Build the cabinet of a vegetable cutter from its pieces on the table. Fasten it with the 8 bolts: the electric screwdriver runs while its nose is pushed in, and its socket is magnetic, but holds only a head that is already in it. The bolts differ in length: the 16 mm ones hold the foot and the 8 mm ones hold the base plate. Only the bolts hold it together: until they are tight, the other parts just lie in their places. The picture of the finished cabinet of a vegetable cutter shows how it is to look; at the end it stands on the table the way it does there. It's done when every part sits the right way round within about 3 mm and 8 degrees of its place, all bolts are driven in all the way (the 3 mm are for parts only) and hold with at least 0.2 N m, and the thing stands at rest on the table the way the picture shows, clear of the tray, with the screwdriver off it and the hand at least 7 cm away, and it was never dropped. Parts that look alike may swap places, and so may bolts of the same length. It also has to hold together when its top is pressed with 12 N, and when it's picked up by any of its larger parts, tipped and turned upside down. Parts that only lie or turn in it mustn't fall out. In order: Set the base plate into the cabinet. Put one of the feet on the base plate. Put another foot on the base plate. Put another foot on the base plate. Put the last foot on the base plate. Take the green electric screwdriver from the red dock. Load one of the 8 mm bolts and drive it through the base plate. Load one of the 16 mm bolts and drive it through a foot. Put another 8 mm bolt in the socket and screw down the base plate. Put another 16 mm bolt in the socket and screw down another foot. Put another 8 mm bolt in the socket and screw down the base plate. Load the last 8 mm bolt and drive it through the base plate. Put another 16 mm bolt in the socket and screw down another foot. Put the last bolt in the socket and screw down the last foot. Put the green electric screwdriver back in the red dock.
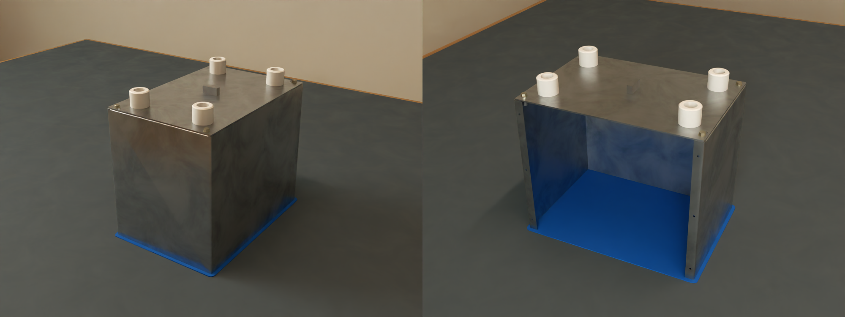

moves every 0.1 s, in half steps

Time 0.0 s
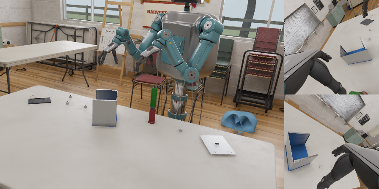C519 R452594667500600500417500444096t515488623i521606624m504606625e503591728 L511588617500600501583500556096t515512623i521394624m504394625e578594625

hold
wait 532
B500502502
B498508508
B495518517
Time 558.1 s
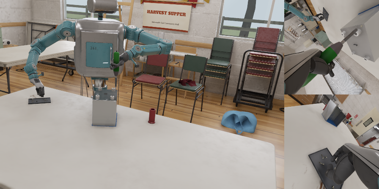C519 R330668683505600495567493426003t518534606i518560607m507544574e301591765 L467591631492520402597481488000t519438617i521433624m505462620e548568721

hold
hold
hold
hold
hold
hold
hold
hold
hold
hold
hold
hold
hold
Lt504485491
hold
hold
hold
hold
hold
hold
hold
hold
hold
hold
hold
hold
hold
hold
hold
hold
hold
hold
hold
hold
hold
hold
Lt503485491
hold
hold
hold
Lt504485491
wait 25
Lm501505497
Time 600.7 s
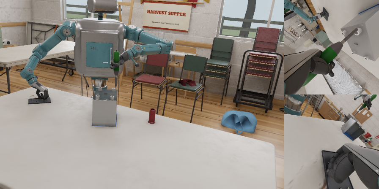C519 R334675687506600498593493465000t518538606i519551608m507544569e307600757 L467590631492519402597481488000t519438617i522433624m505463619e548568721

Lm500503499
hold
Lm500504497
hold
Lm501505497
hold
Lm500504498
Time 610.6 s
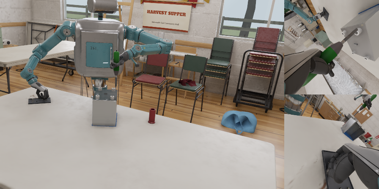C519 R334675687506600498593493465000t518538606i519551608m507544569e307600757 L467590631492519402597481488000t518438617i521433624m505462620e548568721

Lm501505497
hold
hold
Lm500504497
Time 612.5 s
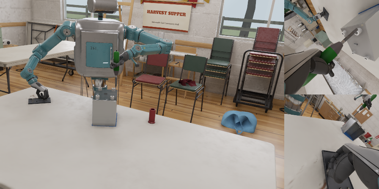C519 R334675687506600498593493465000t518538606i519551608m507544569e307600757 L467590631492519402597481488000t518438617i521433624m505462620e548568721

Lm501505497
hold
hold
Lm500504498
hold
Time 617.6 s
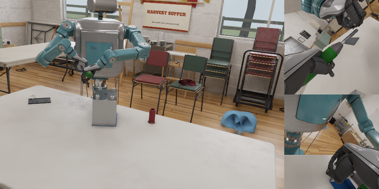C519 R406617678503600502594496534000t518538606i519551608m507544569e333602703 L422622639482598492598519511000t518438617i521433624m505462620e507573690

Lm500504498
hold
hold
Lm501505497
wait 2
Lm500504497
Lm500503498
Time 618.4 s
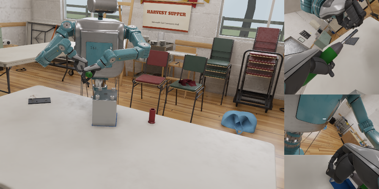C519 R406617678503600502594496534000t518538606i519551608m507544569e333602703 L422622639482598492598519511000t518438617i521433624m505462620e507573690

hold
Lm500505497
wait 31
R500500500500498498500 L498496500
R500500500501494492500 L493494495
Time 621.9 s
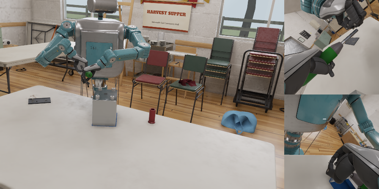C519 R406617677505600501594495535000t518538606i519551608m507544569e333602703 L422622639482598492598519511000t518438617i521433624m505462620e507573690

R498498500504492485500 L487492491
R498498500506490483500 L485490492
R498500500504490483500 L487490493
R498502500504490483500 L487492495
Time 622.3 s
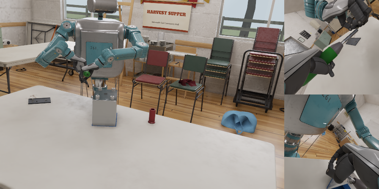C519 R406617678516598506589483541000t518538606i519551608m507544569e332604705 L419620637482598492598519511000t518438617i521433624m505462620e504572689

R498500498504492485500 L490494499
R498496498 L494496501
hold
hold
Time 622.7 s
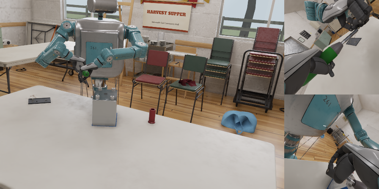C519 R406616677521597508587478543000t518538606i519551608m507544569e332604706 L418620637482598492598519511000t518438617i521433624m505462620e503572689

Rt500502499
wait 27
Lm500504498
hold
hold
hold
Lm501505497
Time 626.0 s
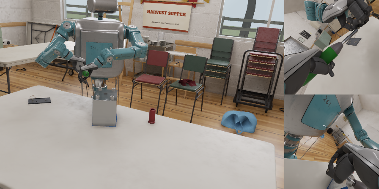C519 R406616677521597508587478543000t518538606i519551608m507544569e332604706 L418620637482598492598519511000t518438617i521433624m505462620e503572689

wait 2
Lm500503499
Lm500502499
Lm500503499
Lm501505497
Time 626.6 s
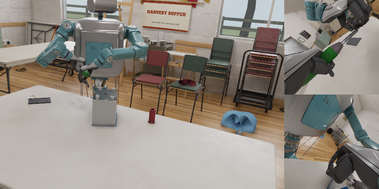C519 R406616677521597508587478543000t518538606i519551608m507544569e332604706 L418620637482598492598519511000t518438617i521433624m505461620e503572689

Lm501506496
Lt505484490
Lm500503498
Lm500502499
Lm500503499
Lm501505497
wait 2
Lm500503499
hold
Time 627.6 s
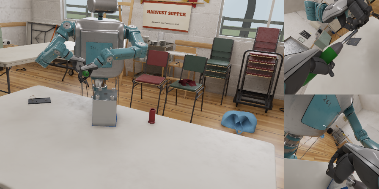C519 R406616677521597508587478543000t518538606i519551608m507544569e332604706 L418620637482598492598519511000t518438617i521433624m505462620e503572689

hold
Lm501505497
Lm501506496
hold
Lm500503498
hold
Lm500503498
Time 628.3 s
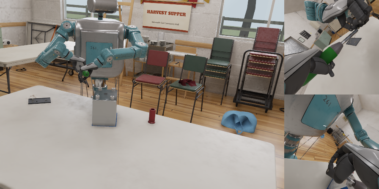C519 R406616677521597508587478543000t518538606i519551608m507544569e332604706 L418620637482598492598519511000t518438617i521433624m505462620e503572689

Lm501505497
L500496504
L499496506e506492497
L499496506m500503499
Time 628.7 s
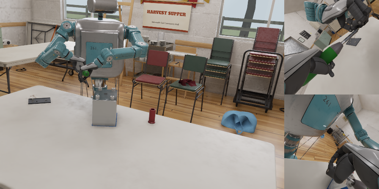C519 R406616678521597508587478543000t518538606i519551608m507544569e332604706 L417620638482598492598519511000t518438617i521433624m505462619e503571688

hold
L500498504
Lm501505497
Lm501506496
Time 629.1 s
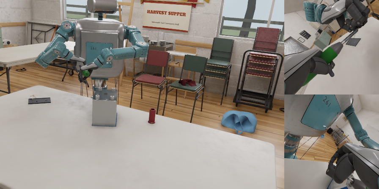C519 R406616677521597508587478543000t518538606i519551608m507544569e332605706 L417620639482598492598519511000t518438617i521433624m505462620e504571688

hold
L500496502m500504498
Lm500503499
L498496502m500503498
Lm501505496
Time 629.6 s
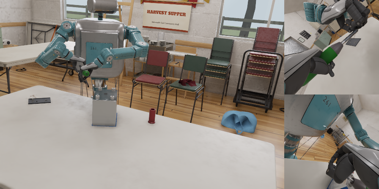C519 R406616677521597508587478543000t518538606i519551608m507544569e332605706 L417620639482598492598519511000t518438617i521433624m505462620e504571688

L496498500m501506496
Lm500505497
L500500502m500503499
L502498502
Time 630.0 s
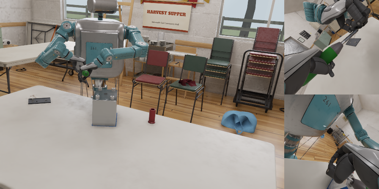C519 R406616677521597508587478543000t518538606i519551608m507544569e332605706 L417620639482598492598519511000t518438617i521433624m505462619e504571688

R502502502 Lm500504498
L502496502m501505497
R500502500 L500496502
hold
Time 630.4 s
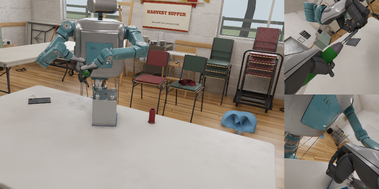C519 R406616678521597508587478543000t517538606i519551608m507544569e332605706 L417620639482598492598519511000t518438617i521433624m505462620e504571688

Lm500503498
L498496502
L498498502
Lm501505497
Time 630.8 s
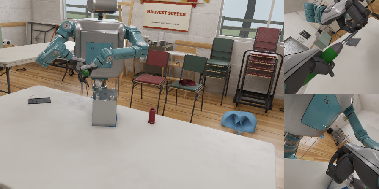C519 R406616677521597508587478543000t518538606i519551608m507544569e332605706 L417620639482598492598519511000t518438617i521433624m505462620e504571688

hold
L500498502
Lm500503499
hold
L502496498t506484490
L502496496m501505496
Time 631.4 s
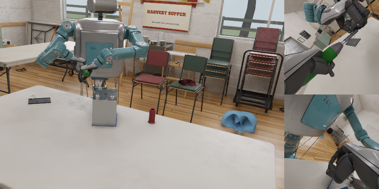C519 R406616677521597508587478543000t518538606i519551608m507544569e332605706 L417620639482598492598519511000t518438617i521433624m505461620e504571688

L503496494m501506496
R500500502 L503494492
L503494490m500503499
L503494490
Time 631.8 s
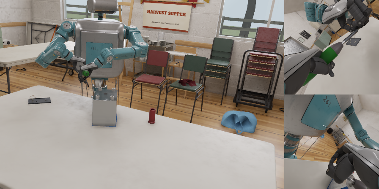C519 R406616677521597508587478543000t517538606i519551608m507544569e332605706 L417620638482598492598519511000t518438617i521433624m505463619e503571688

L503496494
L502496498m501505497
Ri500498499 Lm501506496
Lm501505497
Lm500503498
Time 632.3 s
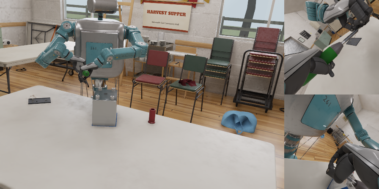C519 R406616678521597508587478543000t518539606i520550607m507544569e332605706 L418620637482598492598519511000t518438617i521433624m505462620e503571688

Rt500502500
hold
Lt505484490m501505497
Lm501506497
Lm501505497
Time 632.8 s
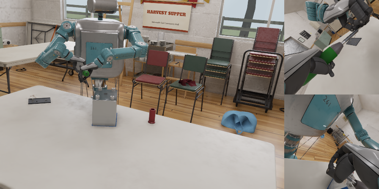C519 R406616678521597508587478543000t518540606i519550607m507544569e332605706 L418620637482598492598519511000t518438617i521433624m505462620e503571688

Lm500503499
hold
Lm500503498
Lm501506496
Li499516495
hold
Lm500504498
Lm500503499
Li499517494m500504498
Lm501505496
Lm501506496
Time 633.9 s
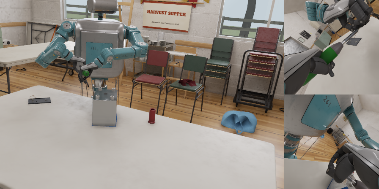C519 R406616678521597508587478543000t518540606i519550607m507544569e332605706 L418620637482598492598519511000t518438617i522432624m505462620e503571688

Lm501505497
Lm500503499
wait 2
Lm501505497
Lm501506496
Lm501505497
Lm500504498
Lm500503499
Lm500504498
Lm501505496
Lm501506496
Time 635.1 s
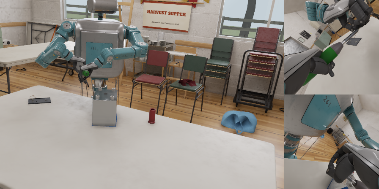C519 R406616678521597508587478543000t518540606i519550607m507544569e332605706 L418620637482598492598519511000t518438617i522433624m505462619e503571688

hold
Lm500503499
hold
Lm500504498
Lm501505496
Lm501506496
Lm501505497
Lm500503499
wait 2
Lm501505497
Lm501506496
hold
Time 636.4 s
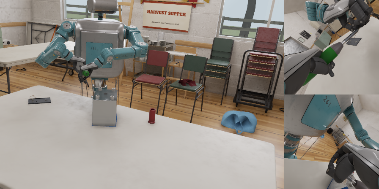C519 R406616678521597508587478543000t518540606i519550607m507544569e332605706 L418620637482598492598519511000t518438617i522433624m505462620e503571688

Lm500504498
hold
hold
Lm501505496
Lm501506496
Lm501505497
Lm500503499
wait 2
Lm501505497
Lm501506496
Lm501505497
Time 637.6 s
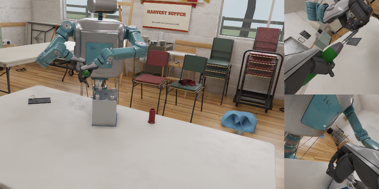C519 R406616678521597508587478543000t518540606i519550607m507544569e332605706 L418620637482598492598519511000t518438617i522433624m505462620e503571688

Lm500504498
Lm500503498
hold
Lm501505497
Lm501506497
Lm501505497
Lm500504498
Lm500503498
hold
Lm501505497
hold
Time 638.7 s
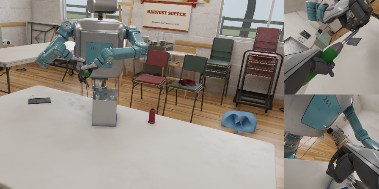C519 R406616678521597508587478543000t518540606i519550607m507544569e332605706 L418620637482598492598519511000t518438617i522433624m505462620e503571688

hold
Lm500503498
hold
hold
Lm501505497
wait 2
Lm500503499
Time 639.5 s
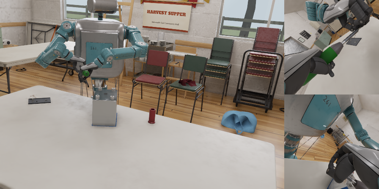C519 R406616678521597508587478543000t518540606i519550607m507544569e332605706 L418620637482598492598519511000t518438617i522433624m505462620e503571688

hold
hold
Lm501505497
Lm501506496
hold
Lm500504498
Lm500503499
Lm500504498
Lm501505497
Lm501506496
hold
Lm500504498
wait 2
Lm501505497
Lm501506496
Lm501505496
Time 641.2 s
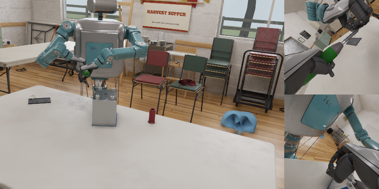C519 R406616678521597508587478543000t518540606i519550607m507544569e332605706 L418620637482598492598519511000t518438617i522433624m505463619e503571688

Lm500504498
Lm500503499
hold
Lm501505497
Lm501506496
Lm501505496
Lm500504498
Lm500503499
hold
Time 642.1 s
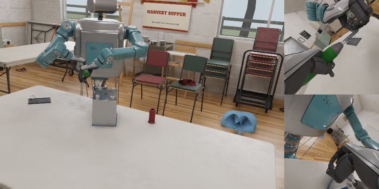C519 R406616678521597508587478543000t518540606i519550607m507544569e332605706 L418620637482598492598519511000t518438617i522433624m505462620e503571688

Lm501505497
Lm501506496
hold
Lm500504498
Lm500503498
Lm500504498
Lm501505497
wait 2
Lm500504498
hold
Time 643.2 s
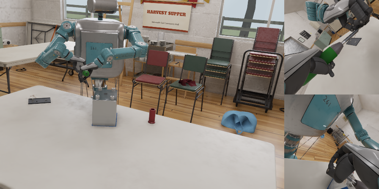C519 R406616678521597508587478543000t518540606i519550607m507544569e332605706 L418620637482598492598519511000t518438617i522433624m505462620e503571688

hold
Lm501506496
hold
hold
Lm500504498
hold
hold
Lm501505497
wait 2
Lm500504498
Lm500503498
Lm500504498
Lm501505496
Lm501506496
hold
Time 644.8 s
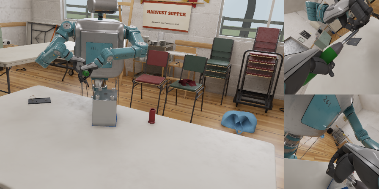C519 R406616678521597508587478543000t518540606i519550607m507544569e332605706 L418620637482598492598519511000t518438617i522433624m505463619e503571688

Lm500503499
hold
hold
Lm501505497
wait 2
Lm500504498
Lm500503498
Lm500504498
R493506507500496500500i500499499 L505494489m501505497
R480516520500488500500t500498500i499504500m499500502 L513490470m501506496
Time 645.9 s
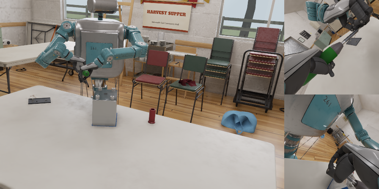C519 R405617678521597508587478544000t517540606i519550607m507544569e332605706 L418620636482598492598519511000t519438617i522432624m505462620e502571688

R466526524498480502500t500495500i499509500m499499504 L519478458498500498500
R457532513498470502500t500494500i499510501m500499505 L524460461492500497500m500503498
R454538505498464502500 L529436473485500496500e522458498
R456540503498464504500e483476490 L535418490477500492500
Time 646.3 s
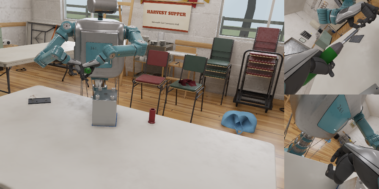C519 R397624681518598511577479561002t517534606i518560608m506543574e328604708 L423612628484598486598518510000t519438617i522432624m505462619e502567687

R458538501498464504500e474462483 L539408504471500489500m500505498
R456538499498464504500e475460479 L541408510469502489500
R454538499498464502500e480464480 L541418508467502490500m501505497
R454538499496464502500e484466480 L543430505464500488500m501506496
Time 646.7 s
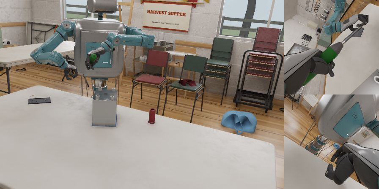C519 R387632681513598514558482579003t517534606i518560608m507543574e323597704 L432593628491592463599512506000t519438617i522432624m505462620e515555690

R454536501496462502500e488466481 L543446507466500488500m501505497
R454538501496462504500e492468481 L543462509466502488500m500503498
R454538499496464502500e494476485 L543476507464502488500
R454538499496464502500e496480486 L545490507464502488500
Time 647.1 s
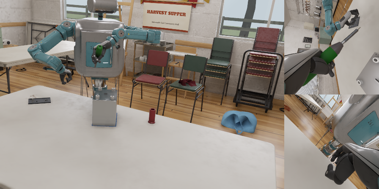C519 R377640682507599514534485593003t517534606i518561608m507543574e321590701 L442585628499580439600504503000t519438617i522432624m505462619e525549696

R454536501496464502500e496478484 L545500507466502488500m500505498
R454536501496464502500e496478486 L545506507467502490500m501505497
R454538501496464502500 L545510507467500490500
R454538501496462500500e501488494 L543510505466500488500
